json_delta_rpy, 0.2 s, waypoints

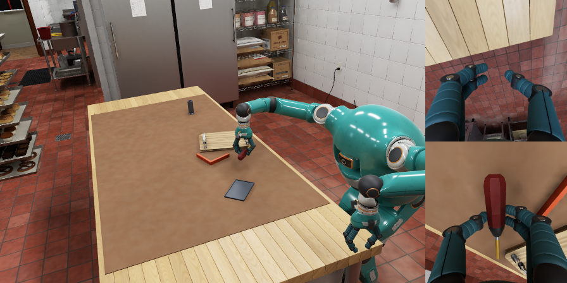R 490 -363 831, 1 0 -100, 71 -70 1, 24, tips 0 -21 146, 12 21 146, -12 20 146. L 411 399 831, 0 0 -100, -96 27 0, 29, tips 0 24 145, 12 -22 146, -12 -23 146. Base. Camera 1092 1041 1669, -26 -85 -45, -94 33 -7

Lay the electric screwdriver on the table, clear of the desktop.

{"right": {"position": {"x": -3.0, "y": -0.1, "z": -26.0}, "rotation": {"roll": -1.1, "pitch": 0.9, "yaw": 0.8}, "grip": 0.07, "thumb": {"thumb_x": 0.0, "thumb_y": 24.0, "thumb_z": -10.1}, "index": {"index_x": 0.0, "index_y": -17.8, "index_z": -6.9}, "middle": {"middle_x": 0.0, "middle_y": -19.7, "middle_z": -7.8}}, "left": {"position": {"x": -0.1, "y": 0.0, "z": 0.1}, "thumb": {"thumb_x": 0.0, "thumb_y": -0.1, "thumb_z": 0.0}, "index": {"index_x": 0.0, "index_y": -0.9, "index_z": -0.1}, "middle": {"middle_x": 0.0, "middle_y": -0.1, "middle_z": -0.1}}}
